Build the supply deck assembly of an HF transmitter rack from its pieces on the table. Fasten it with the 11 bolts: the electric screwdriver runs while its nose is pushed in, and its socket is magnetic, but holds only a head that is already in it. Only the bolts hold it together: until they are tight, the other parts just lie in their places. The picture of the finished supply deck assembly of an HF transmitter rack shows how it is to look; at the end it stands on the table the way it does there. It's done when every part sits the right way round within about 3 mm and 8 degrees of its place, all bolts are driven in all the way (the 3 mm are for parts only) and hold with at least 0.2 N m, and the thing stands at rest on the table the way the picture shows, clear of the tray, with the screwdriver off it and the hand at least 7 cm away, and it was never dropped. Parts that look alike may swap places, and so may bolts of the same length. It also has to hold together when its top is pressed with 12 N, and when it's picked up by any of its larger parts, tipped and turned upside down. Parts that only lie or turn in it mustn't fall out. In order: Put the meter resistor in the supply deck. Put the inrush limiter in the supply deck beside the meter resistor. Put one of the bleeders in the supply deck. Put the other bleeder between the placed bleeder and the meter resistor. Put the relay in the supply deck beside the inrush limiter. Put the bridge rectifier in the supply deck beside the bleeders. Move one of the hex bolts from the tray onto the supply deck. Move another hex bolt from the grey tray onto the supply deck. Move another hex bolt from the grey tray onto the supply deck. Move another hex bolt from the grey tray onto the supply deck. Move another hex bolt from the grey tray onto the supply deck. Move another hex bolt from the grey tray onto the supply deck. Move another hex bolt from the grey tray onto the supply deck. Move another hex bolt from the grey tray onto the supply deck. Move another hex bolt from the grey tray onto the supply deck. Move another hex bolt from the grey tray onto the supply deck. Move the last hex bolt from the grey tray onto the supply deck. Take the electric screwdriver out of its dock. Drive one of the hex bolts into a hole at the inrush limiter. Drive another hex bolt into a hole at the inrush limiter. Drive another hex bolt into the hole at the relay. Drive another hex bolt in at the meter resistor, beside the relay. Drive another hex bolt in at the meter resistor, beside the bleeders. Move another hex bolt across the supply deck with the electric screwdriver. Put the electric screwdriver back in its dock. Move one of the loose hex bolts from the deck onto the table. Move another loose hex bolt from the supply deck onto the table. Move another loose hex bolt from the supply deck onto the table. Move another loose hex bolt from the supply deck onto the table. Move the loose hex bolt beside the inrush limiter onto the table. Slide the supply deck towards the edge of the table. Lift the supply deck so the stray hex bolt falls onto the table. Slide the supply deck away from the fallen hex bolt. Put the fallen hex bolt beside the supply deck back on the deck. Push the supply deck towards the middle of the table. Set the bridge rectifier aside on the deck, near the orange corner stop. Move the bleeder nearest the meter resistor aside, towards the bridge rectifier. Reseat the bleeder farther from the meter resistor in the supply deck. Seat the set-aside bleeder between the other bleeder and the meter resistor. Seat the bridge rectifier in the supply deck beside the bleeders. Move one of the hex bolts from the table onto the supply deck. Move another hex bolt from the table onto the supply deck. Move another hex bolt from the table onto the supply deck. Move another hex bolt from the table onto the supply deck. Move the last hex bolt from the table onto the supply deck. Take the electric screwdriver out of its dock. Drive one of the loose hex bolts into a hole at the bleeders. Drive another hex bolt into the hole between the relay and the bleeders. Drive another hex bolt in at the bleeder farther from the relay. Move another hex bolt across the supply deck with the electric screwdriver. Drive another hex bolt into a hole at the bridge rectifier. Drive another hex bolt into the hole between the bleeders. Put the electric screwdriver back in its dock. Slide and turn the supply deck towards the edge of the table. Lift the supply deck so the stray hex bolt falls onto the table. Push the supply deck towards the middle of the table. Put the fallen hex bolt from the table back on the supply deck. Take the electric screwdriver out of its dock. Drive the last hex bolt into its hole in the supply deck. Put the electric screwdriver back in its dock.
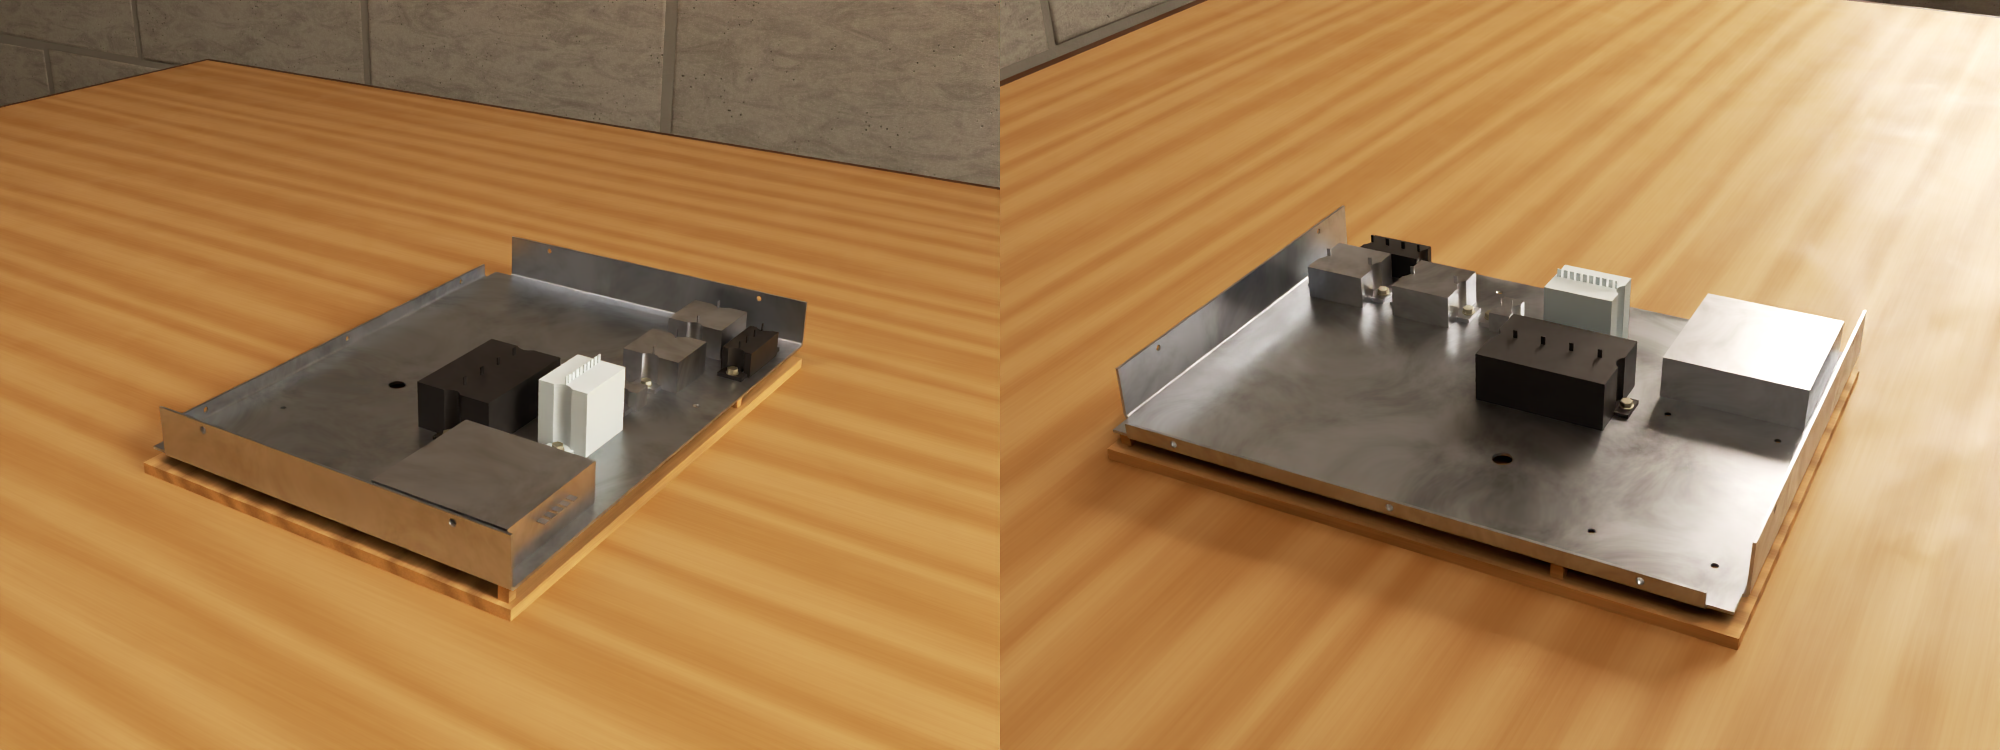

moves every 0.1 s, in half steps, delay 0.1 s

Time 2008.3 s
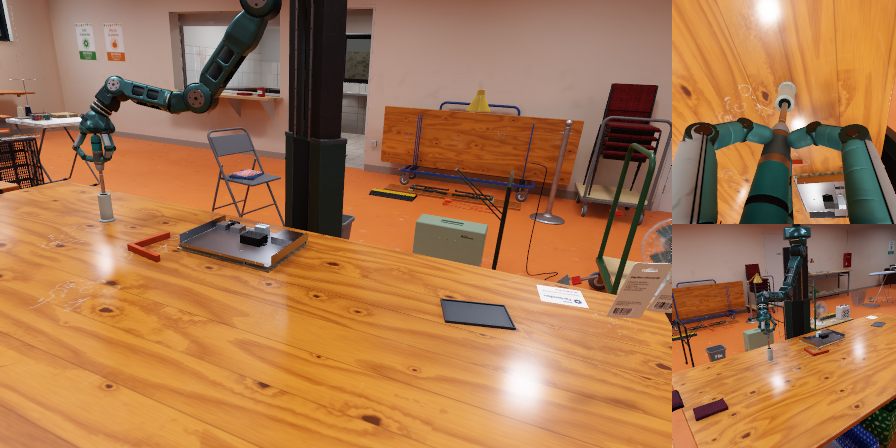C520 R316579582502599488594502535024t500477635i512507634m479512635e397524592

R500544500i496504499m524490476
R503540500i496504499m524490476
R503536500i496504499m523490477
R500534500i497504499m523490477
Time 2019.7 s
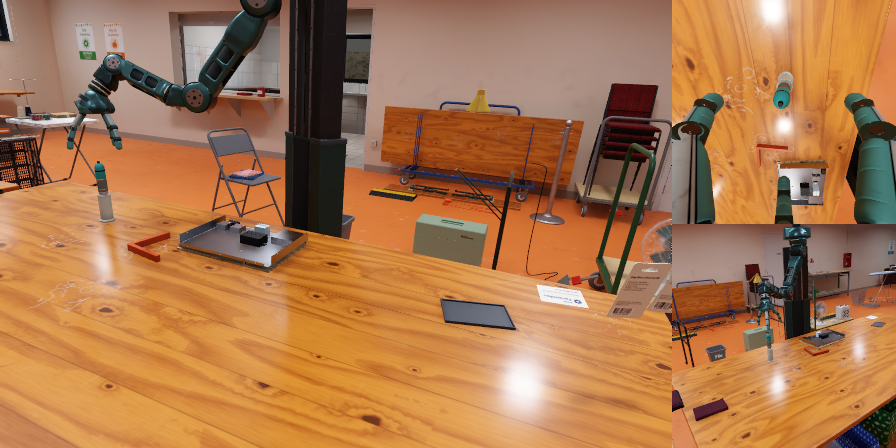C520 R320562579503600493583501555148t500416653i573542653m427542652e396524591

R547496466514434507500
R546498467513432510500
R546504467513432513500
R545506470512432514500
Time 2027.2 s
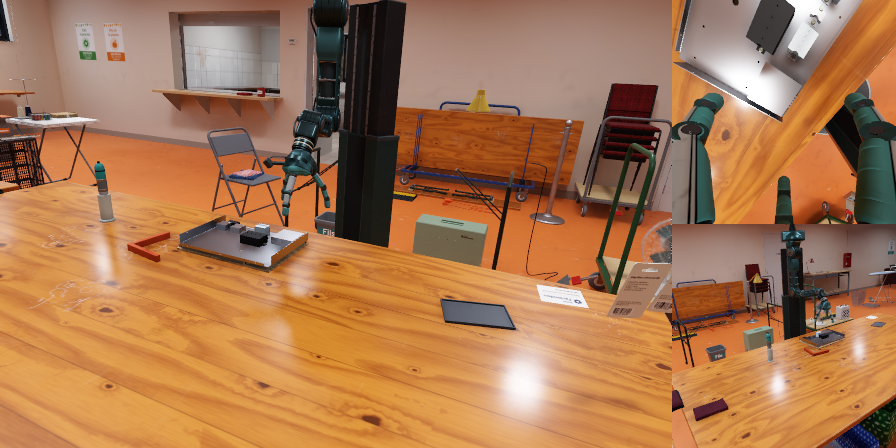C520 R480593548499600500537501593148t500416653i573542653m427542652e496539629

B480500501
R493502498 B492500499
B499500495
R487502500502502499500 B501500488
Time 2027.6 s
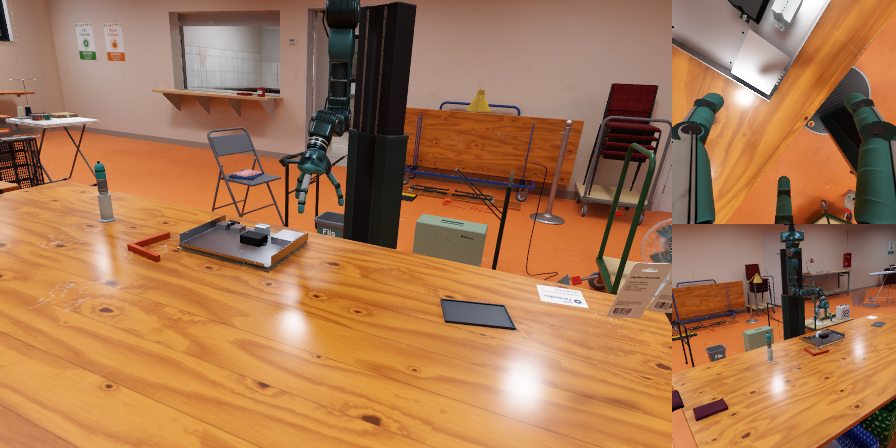C520 R488593554499600500537501593148t500416653i573542653m427542652e504539635

R483502504500506500500 B501500478
R479500509500508500500 B500500469
R476498512500508500500 B500500459
R475498513500508500500 B500500451
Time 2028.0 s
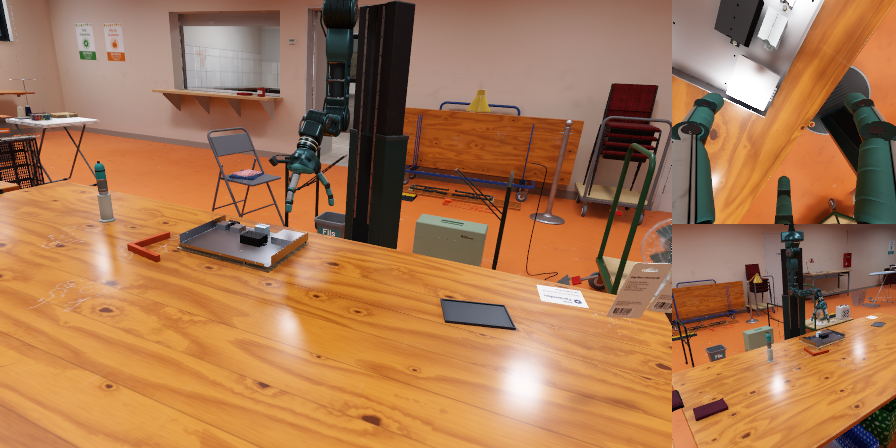C520 R479594556500600500546500589148t500416653i573542653m427542652e504539636

R475500513500508500500 B500500443
R476502512500508500500 B500500437
R480500514500508500500 B500500431
R485500513500506500500 B500500426
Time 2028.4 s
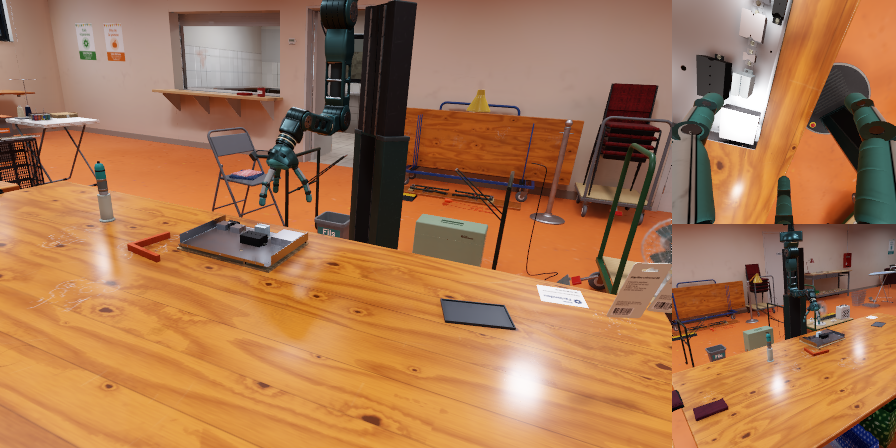C520 R461594567500600500564500577148t500416653i573542653m427542652e503539639

R487500513500504500500 B500500422
R489500512500504500500 B500500418
R493500511500504500500 B499500416
R495500507501504502500 B499500416
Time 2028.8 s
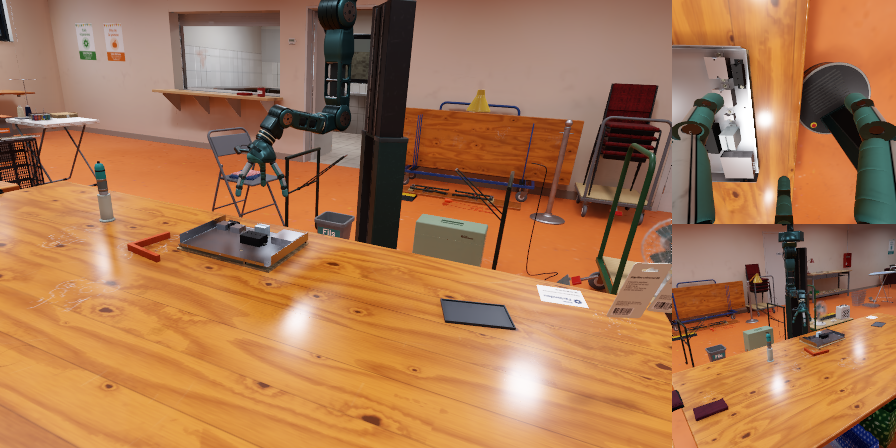C520 R443594585500600500582500558148t500416653i573542653m427542652e503539643

R498500504 B500500416
B500500416
B500500418
R500500497500498500500 B500500422
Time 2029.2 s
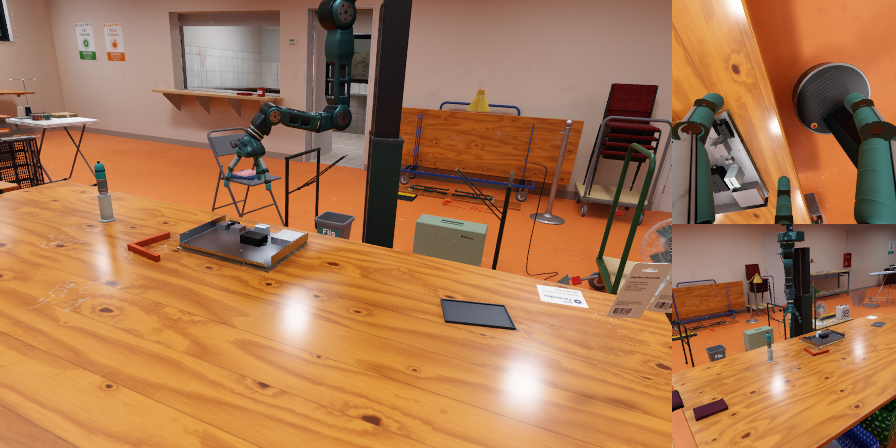C520 R431594607500600500594500534148t500416653i573542653m427542652e504539647

R502500493 B500500427
R504500489500496500500 B500500432
R504500486500496500500 B500500438
R504500483500494500500 B500500445
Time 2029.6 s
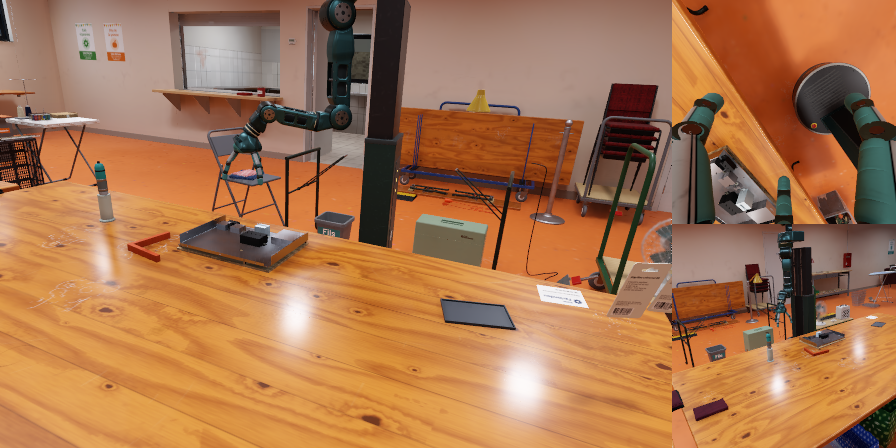C520 R425594626500600500599500515148t500416653i573542653m427542652e505539651

R503500479500494500500 B500500453
R502500477500494500500 B500500461
R502500475500494500500 B500500470
R502498475500492500500 B499500479
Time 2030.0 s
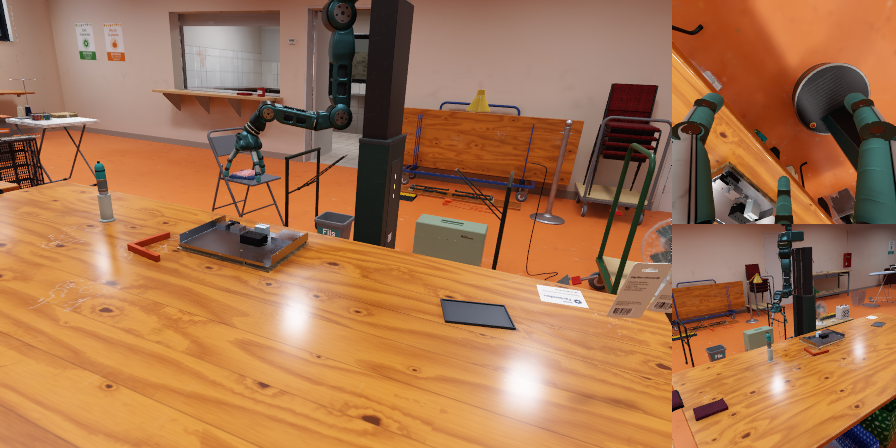C520 R424594636500600501600500504148t500416653i573542653m427542652e505539653

R503498472498492501500 B499500488
R503500472498492501500 B501500497
R504500471500490500500 B503500507
R503500469500490500500 B506500518
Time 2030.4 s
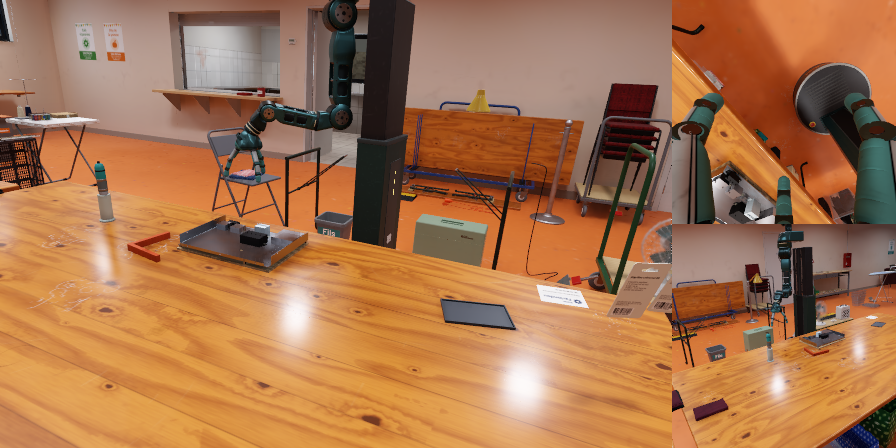C520 R424594634499600500600501506148t500416653i573542653m427542652e505539654

R503500469500490500500 B510500528
R503500469499490498500 B514501537
R504500471499492498500 B517501545
R505502475500492500500 B520501552
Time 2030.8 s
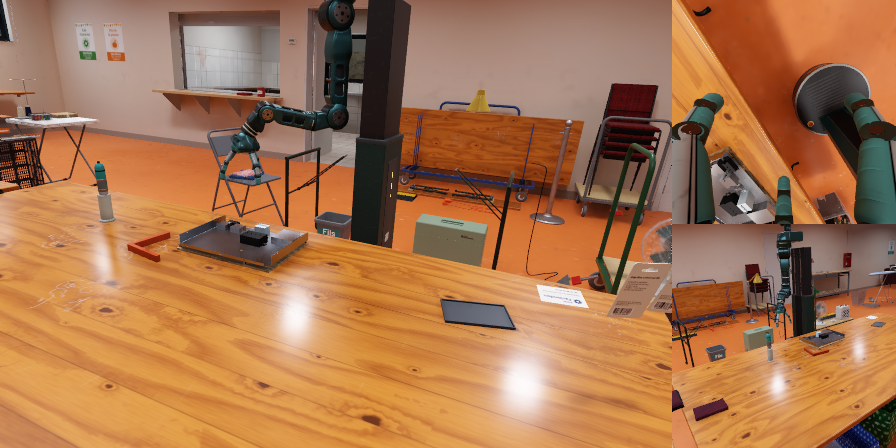C520 R423594622499600500598500520148t500416653i573542653m427542652e500539654

R508502478500492500500 B523501559
R509500480500492500500 B525502566
R509500480500494500500 B527502572
R509500482500494500500 B529502576
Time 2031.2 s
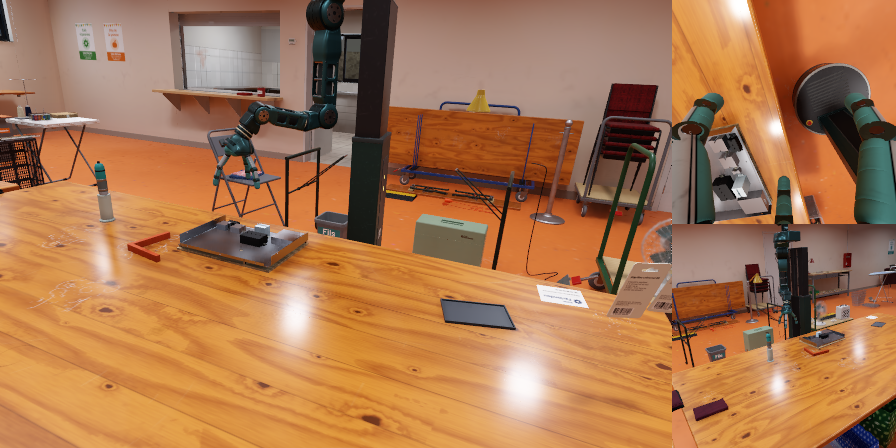C520 R422594605499600500591500542148t500416653i573542653m427542652e489539654

R507500486 B531502579
R507500489499496498500 B532503582
R506502492 B532503584
R506502495500498500500 B532503583
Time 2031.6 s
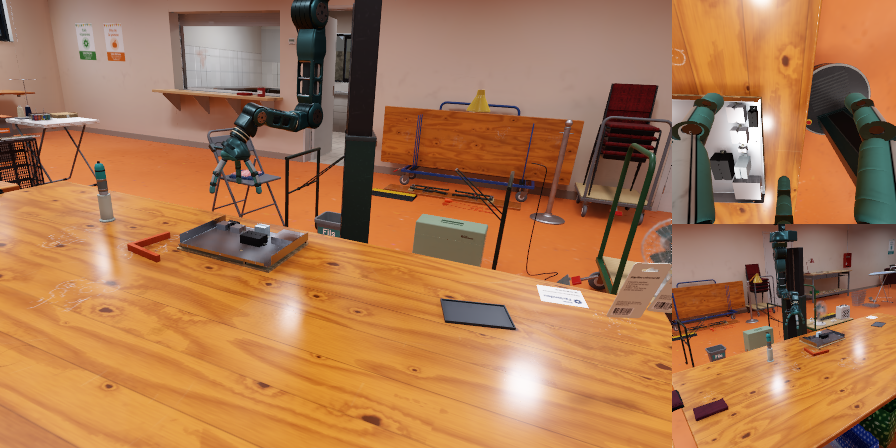C520 R423594585499600500576500564148t500416653i573542653m427542652e475539650

R503500497 B532503582
R500498500 B531503580
R496500501 B530503577
R494500502500502500500 B529502573
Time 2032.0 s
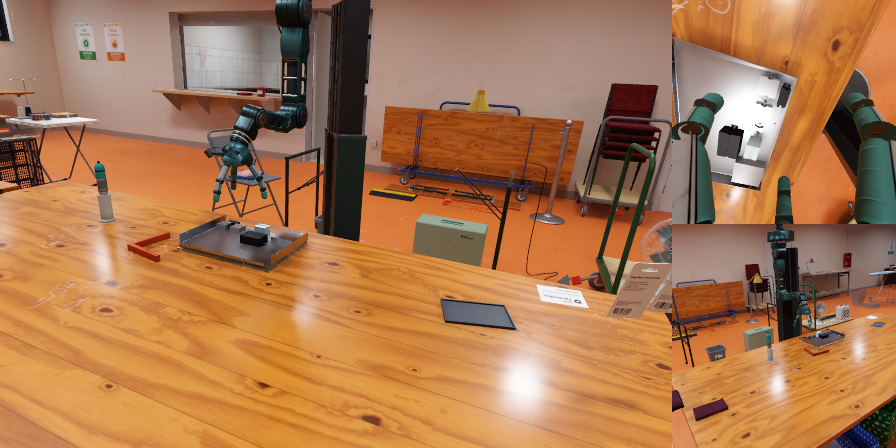C520 R429594567499600500558500582148t500416653i573542653m427542652e462539644

R493500504500504500500 B527502568
R491500505500504500500 B524502564
R489500506500504500500 B522502558
R485500507500506500500 B519502549
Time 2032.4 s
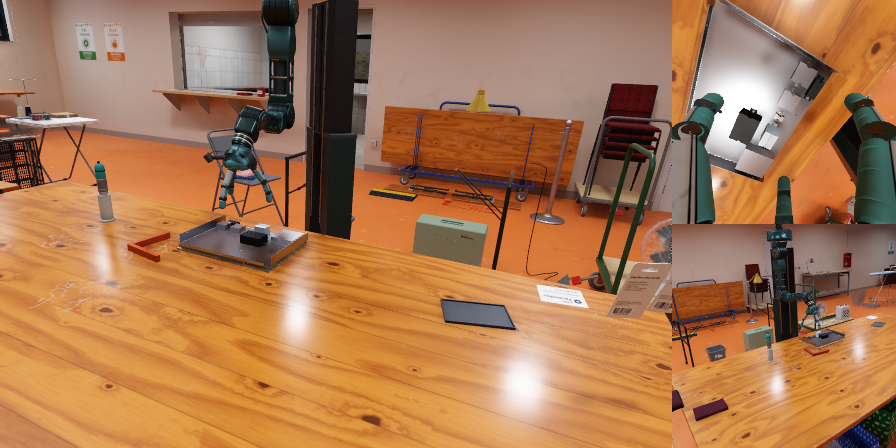C520 R434594555500600500541500591148t500416653i573542653m427542652e453539636

R481498508500506500500 B516501541
R478500508500506500500 B513501532
R478500508500508500500 B509501524
R478500508500508500500 B505501516
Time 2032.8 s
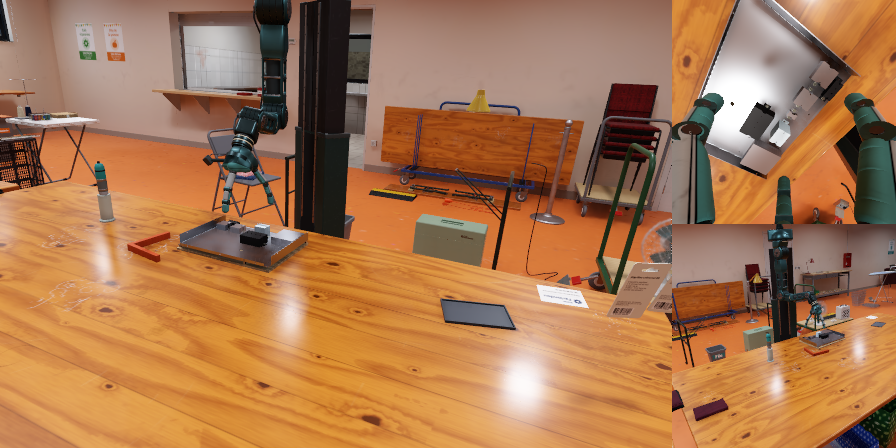C520 R435594548500600500534500594148t500416653i573542653m427542652e448539631

R476498509498508501500
R478498508498508501500
R481500508500506500500
R488500505500504500500
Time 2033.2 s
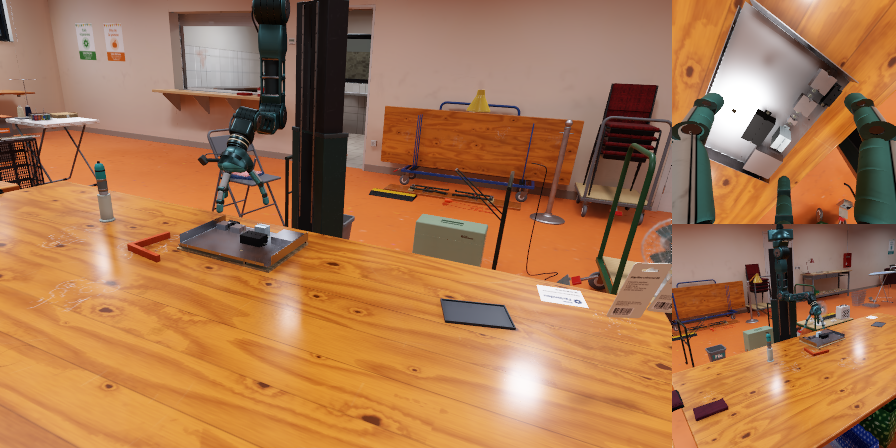C520 R431594548500600499537501593148t500416653i573542653m427542652e447539630

R493500501
hold
hold
hold
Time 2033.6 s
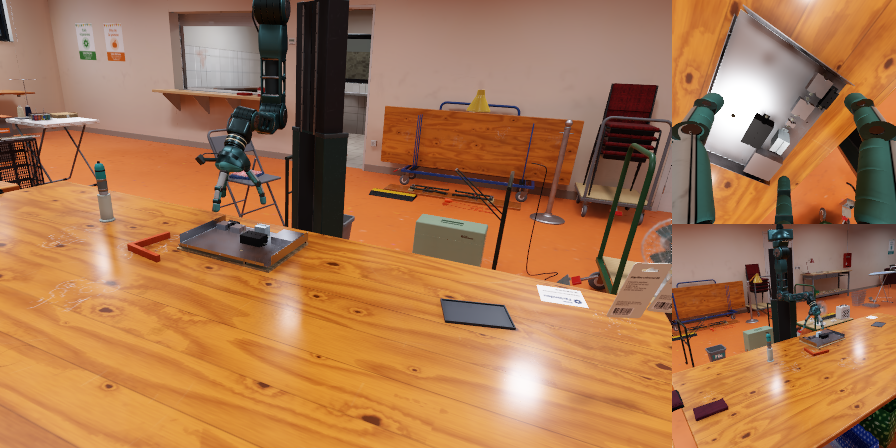C520 R430594549500600499538501592148t500416653i573542653m427542652e447539631

hold
R498500501
R500500500 B500500500
hold
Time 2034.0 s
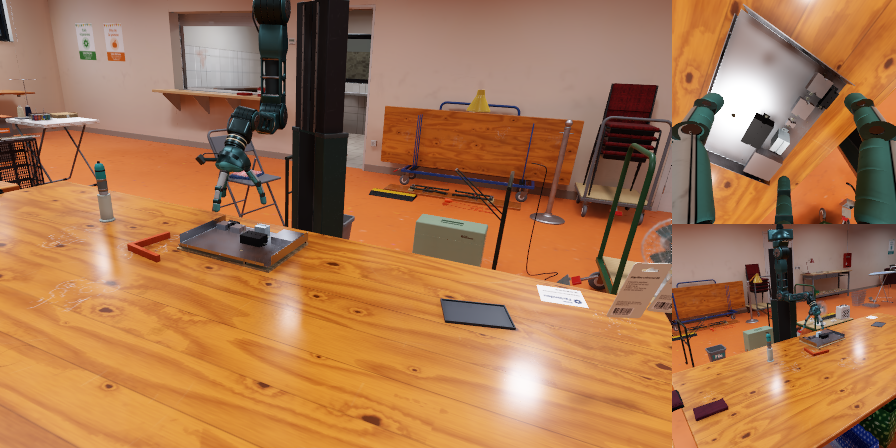C520 R430594549500600499538501592148t500416653i573542653m427542652e447539631

hold
R500498500
Re499514498
Re500526497
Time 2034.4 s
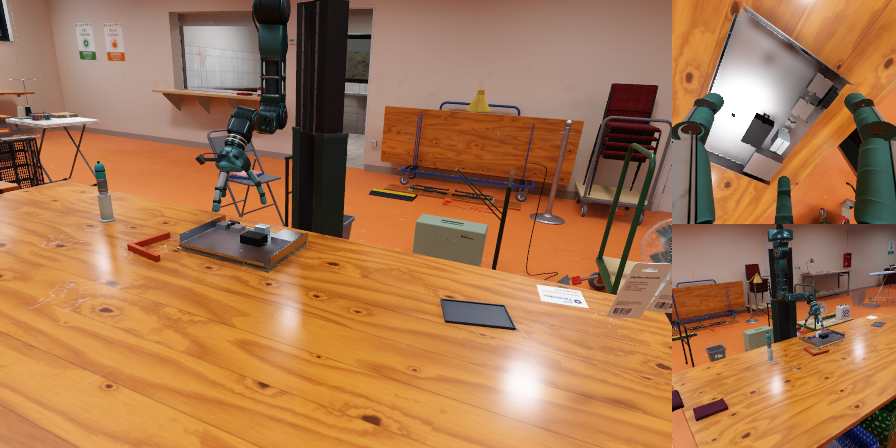C520 R430594549500600499538501592148t500416653i573542653m427542652e447539631

Re499534496
Re499536496
Re499538493
Re498538491
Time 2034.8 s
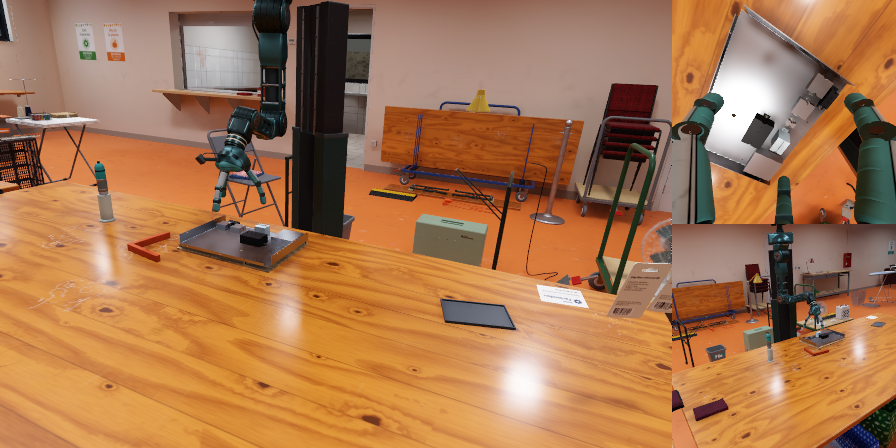C520 R430594549500600499538501592148t500416653i573542653m427542652e447546630

Re498536491
Re498532491
Re498526491
R500502500
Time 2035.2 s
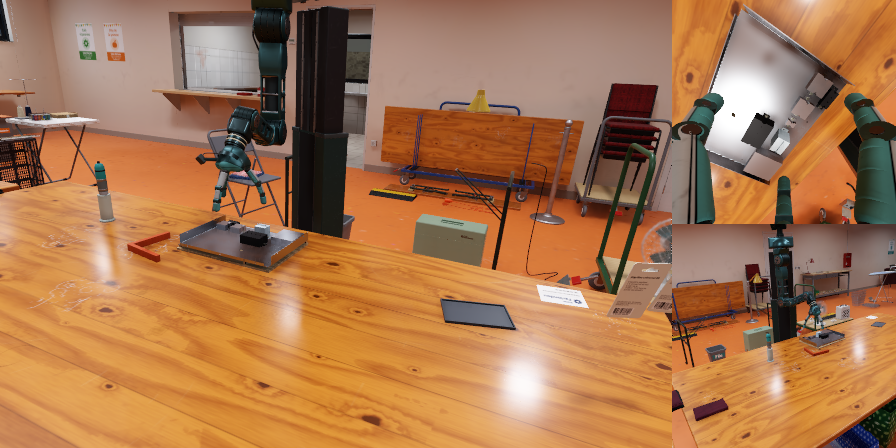C520 R430594549500600499538501592148t500416653i573542653m427542652e447553629

hold
hold
hold
hold
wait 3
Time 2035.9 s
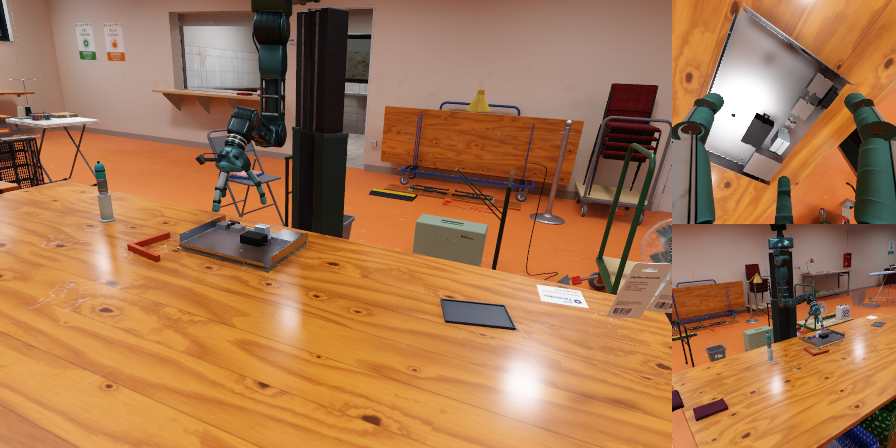C520 R430594549500600499538501592148t500416653i573542653m427542652e447555628

R499500498
R495502491
R491506479
R483512464
R475516448500502500500
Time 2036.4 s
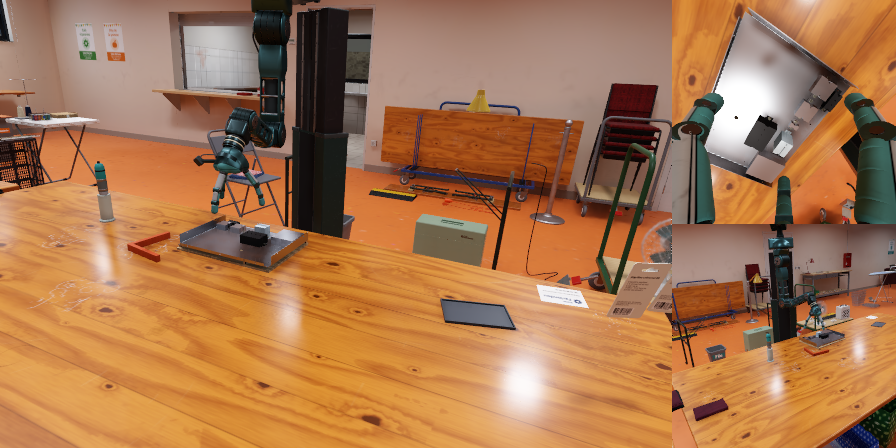C520 R429595546500600500538500592148t500416653i573542653m427542652e447555626

R467518432
R461520415
R457520408500502500500
R455520405
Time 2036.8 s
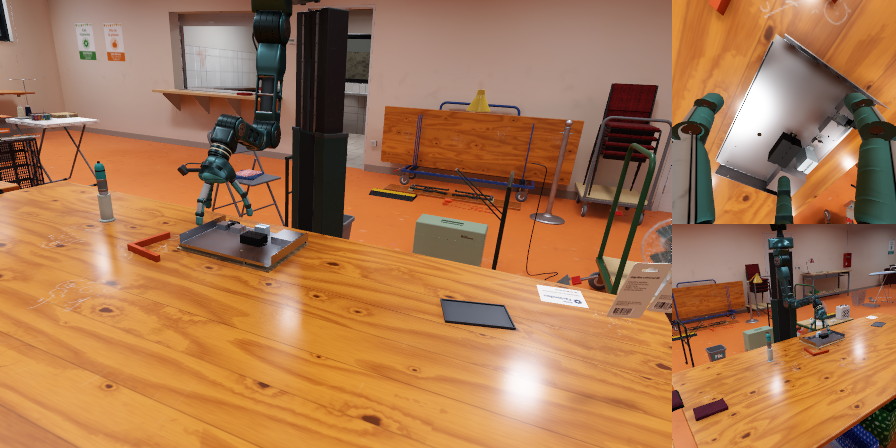C520 R421599531500600500539500592148t500416653i573542653m427542652e443554613

R458522405498502501500
R460524408
R464522423498502501500
R467518439
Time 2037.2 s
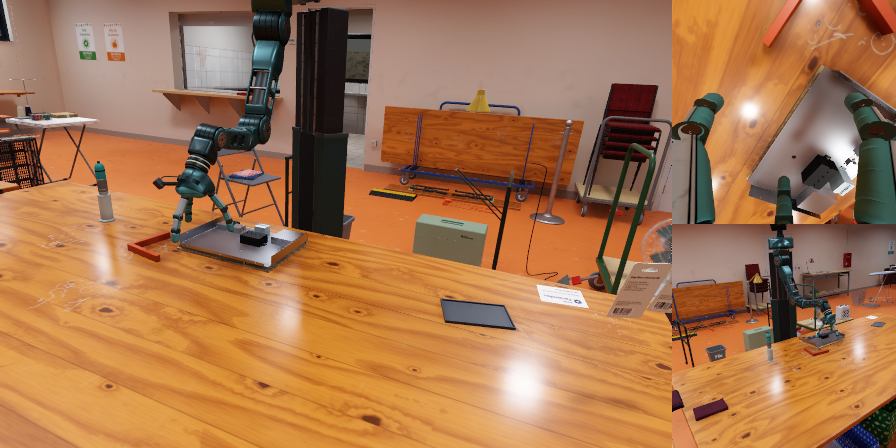C520 R413604511500600501540499591148t500416653i573542653m427542652e438547593

R478512458
R487506475
R495502488
hold
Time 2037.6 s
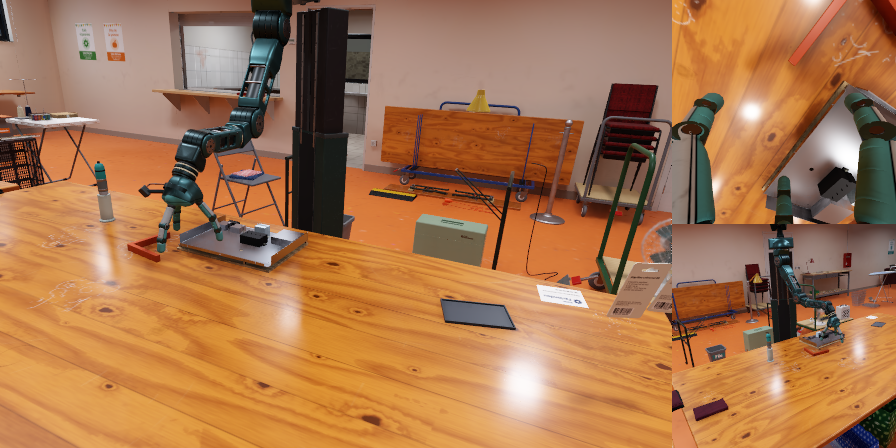C520 R408606503500600501541499591148t500416653i573542653m427542652e434541583

R500500500
hold
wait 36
R500502500
R500506500
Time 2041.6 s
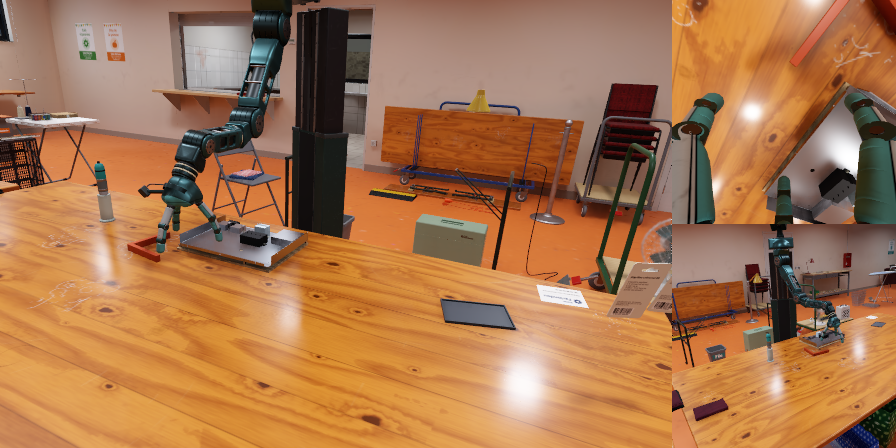C520 R408606503500600500541500591148t500416653i573542653m427542652e434541582

R500512500
R501522502
R503532500
R504540502
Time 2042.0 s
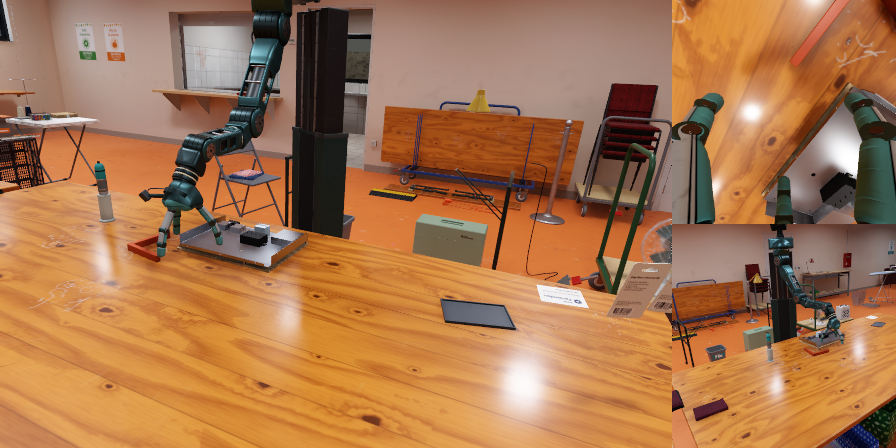C520 R408610503500600500541500591148t500416653i573542653m427542652e434541582

R501540502e499502496
R498538501
R497532500
R500524500
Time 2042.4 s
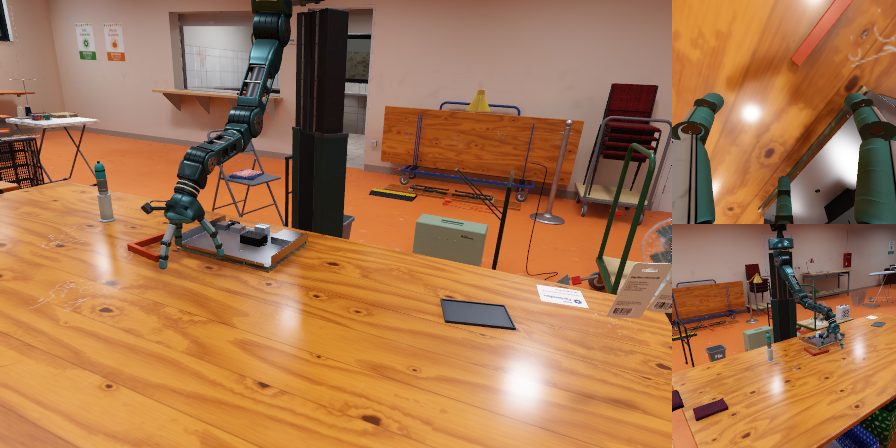C520 R409618503500600500541500591148t500416653i573542653m427542652e433540580

R503516500
R502508499
R500504500
hold
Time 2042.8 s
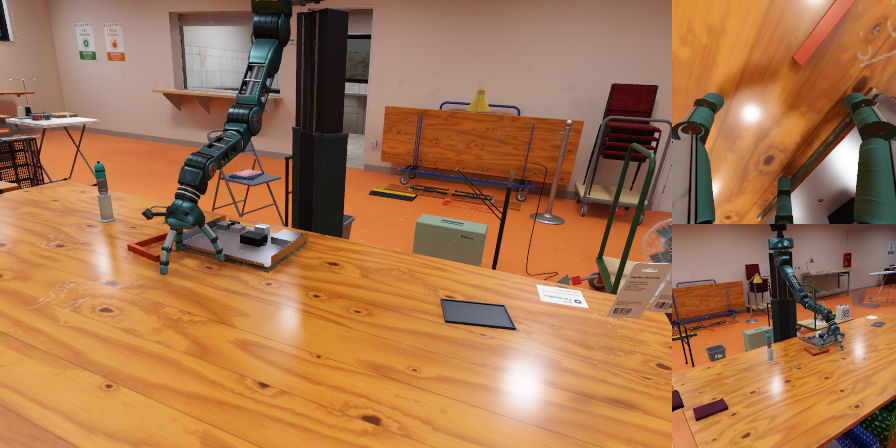C520 R409621503500600500541500591148t500416653i573542653m427542652e433539578

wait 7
R501500502
R503500503
R504500505
R504500507
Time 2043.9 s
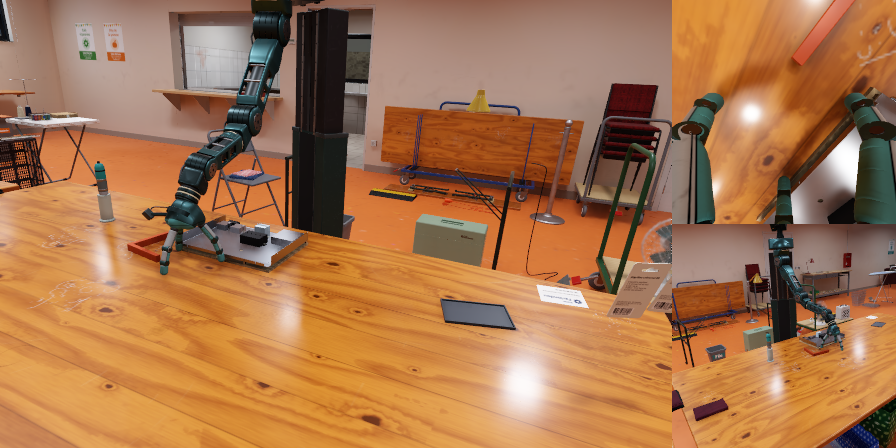C520 R409621504500600500541500591148t500416653i573542653m427542652e433539579

R503500510500502500500
R502500512
R500500513500504500500
R498502517500506500500
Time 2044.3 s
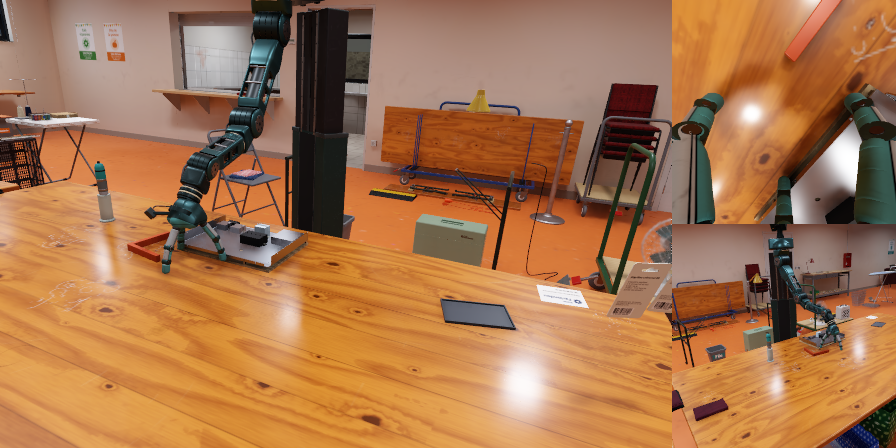C520 R409621505499600500541500591148t500416653i573542653m427542652e434541581

R498502523502510499500i502501499
R497504528502512499500
R498506533502512499500i507504497
R500506534503514497500i510506496
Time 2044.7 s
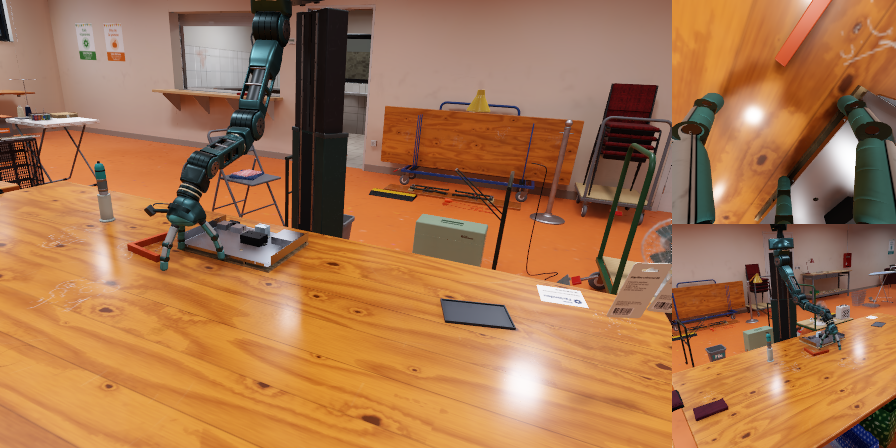C520 R408620507499600499545502590146t500416653i566538655m427542652e434543585

R500506534503514497500i512507495
R500506534502514499500i513508494
R501506536502514499500i514508493
R501504536503516497500i516509493
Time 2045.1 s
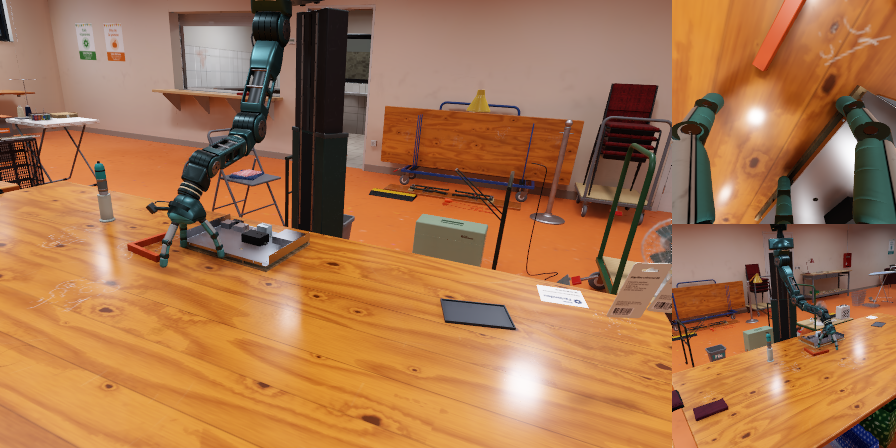C520 R407620511499600499550502587146t500416653i566538655m427542652e435546589

R501504536503516497500i516509492
R501504536503514500500i516509492
R501502533503514500500
R500500528503514500500
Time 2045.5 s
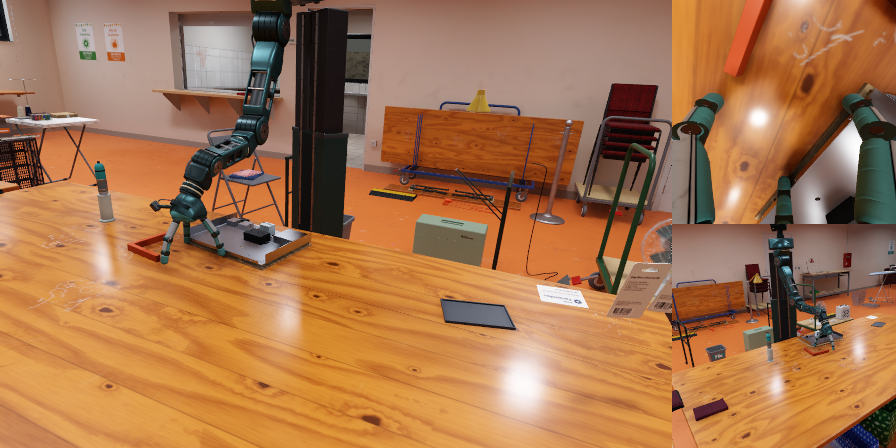C520 R407621517499600499556501583148t500416653i572541653m427542652e436548594

R500502528503514500500i511507494
R501504530503514500500
R501504533503514497500
R503504534503514497500i510506495
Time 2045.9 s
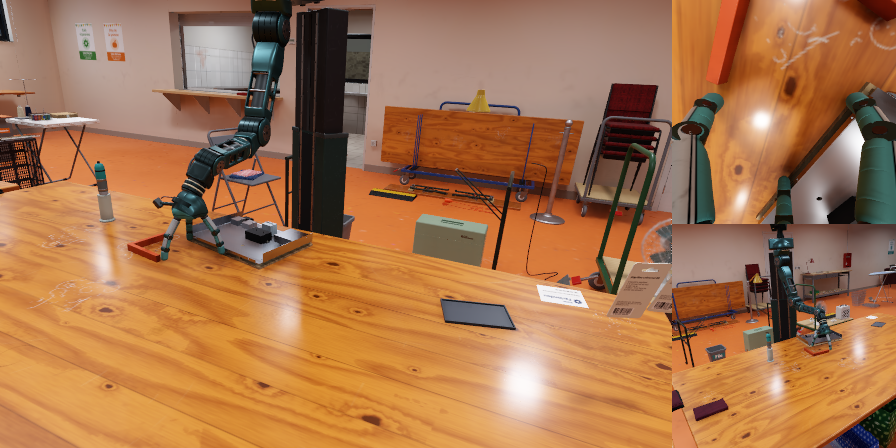C520 R406621520499600499561502579148t500416653i574543652m427542652e437550597

R504506536503516497500
R504506533502516499500i509505495
R504504533503516500500
R507506533503516500500
